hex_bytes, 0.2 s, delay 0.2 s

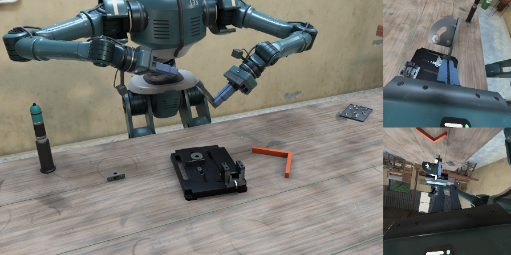R -58 341 1026, 85 37 37, -50 38 78, 14. L 77 439 1037, -73 62 -29, -34 5 94, 3. Base. Camera 655, 0 45 89, 100 0 0

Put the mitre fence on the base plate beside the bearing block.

8DD86A72069F97A5CDDF373074F9CA7BB52C83CFFF800800800
